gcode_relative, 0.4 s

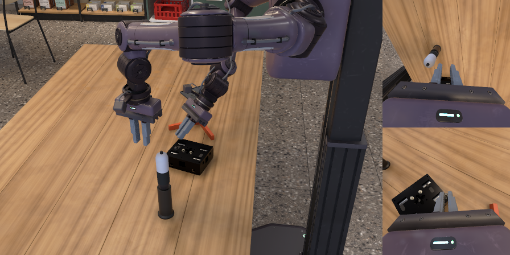R 411 -45 67, 55 41 -73, 60 -80 0, 8. L 448 268 253, 0 0 -100, 96 -28 0, 20. Base. Camera 144 1197 896, 15 -83 -53, -99 -17 -3

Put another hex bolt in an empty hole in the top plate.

T1 G91 G1 X2.2 Y1.7 Z-1.5 A0.5 B-1.1 C0.4 S0.0
